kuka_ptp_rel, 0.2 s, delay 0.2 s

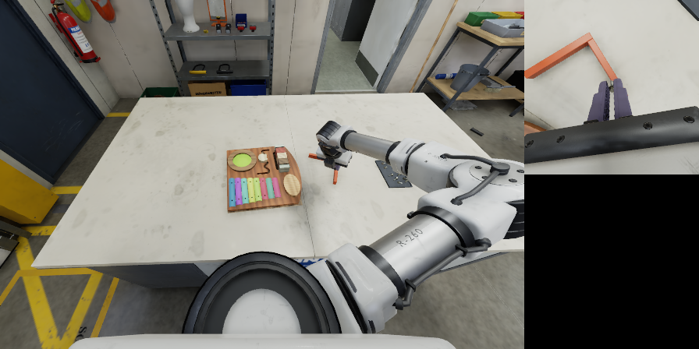R joints 70 103 -113 102 -109 67 74, 743 -292 72, 20 -39 -90, -59 -78 20, 8. Torso joints 632. Base. Head 0 52. Camera 245 0 657, 62 0 -79, 0 -100 0

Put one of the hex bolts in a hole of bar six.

PTP_REL {A1 -3.00, A2 -0.37, A3 1.63, A4 0.20, A5 6.40, A6 3.33, A7 -4.57}
GRIP(7.1)
